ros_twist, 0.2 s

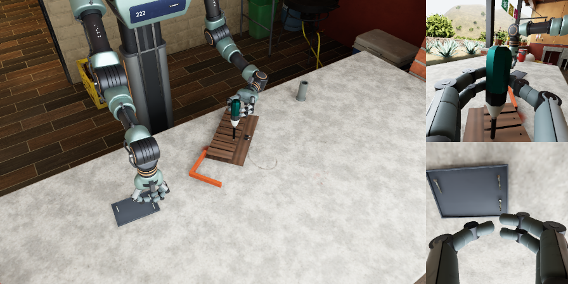R 604 -319 56, -1 -5 -100, 13 99 -5, 6, tips 0 -12 130, 12 11 131, -12 11 131. L 488 109 173, 49 -87 5, -87 -49 1, 27, tips 0 23 145, 12 -21 146, -12 -21 146. Base. Camera 1252 -496 964, -59 39 -70, 55 84 0

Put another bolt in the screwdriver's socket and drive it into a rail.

right_twist: {linear: {x: 0.000, y: 0.000, z: 0.000}, angular: {x: 0.00, y: 0.00, z: 0.00}}
right_gripper: {position: 0.007}
right_thumb: {thumb_x: 0.000, thumb_y: 0.000, thumb_z: 0.000}
right_index: {index_x: 0.000, index_y: 0.000, index_z: 0.000}
right_middle: {middle_x: 0.000, middle_y: 0.000, middle_z: 0.000}
left_twist: {linear: {x: 0.008, y: 0.003, z: -0.005}, angular: {x: 0.00, y: 0.00, z: 0.00}}
left_gripper: {position: 0.012}
left_thumb: {thumb_x: 0.000, thumb_y: 0.000, thumb_z: 0.000}
left_index: {index_x: 0.000, index_y: 0.000, index_z: 0.000}
left_middle: {middle_x: 0.000, middle_y: 0.000, middle_z: 0.000}
cmd_vel: {linear: {x: 0.000, y: 0.000}, angular: {z: 0.00}}
